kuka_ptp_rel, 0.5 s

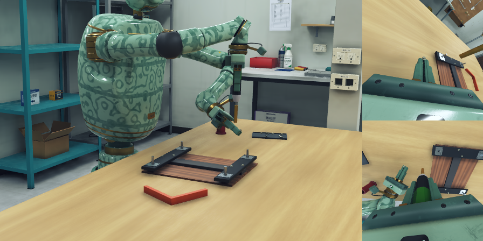R joints 103 16 -81 80 135 -125 89, 538 -55 259, 0 0 -100, 34 -94 0, 30. L joints 84 28 -119 116 10 -78 -22, 515 33 76, 82 -37 -44, -17 -89 43, 3. Torso joints 275. Base. Camera 1163 -1779 502, -43 88 -20, 90 44 2

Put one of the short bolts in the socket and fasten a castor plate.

R: PTP_REL {A1 -1.54, A2 -1.34, A3 -0.53, A4 0.86, A5 -2.28, A6 1.88, A7 0.85}
R: GRIP(0.5)
L: PTP_REL {A1 -3.51, A2 -12.95, A3 -4.82, A4 -10.48, A5 -9.58, A6 -13.83, A7 -8.96}
L: GRIP(0.4)
SET_torso({t1 0.9})
